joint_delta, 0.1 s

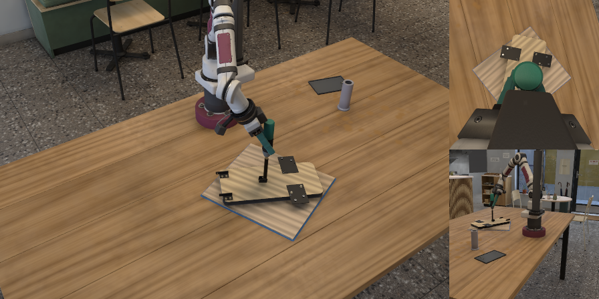R joints 29 29 101 15 70 -138, 395 -83 170, 17 46 -87, 94 -34 0, 30. Camera 1183 -754 1045, -63 42 -65, 55 83 0

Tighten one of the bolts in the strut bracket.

R503504506512491490470
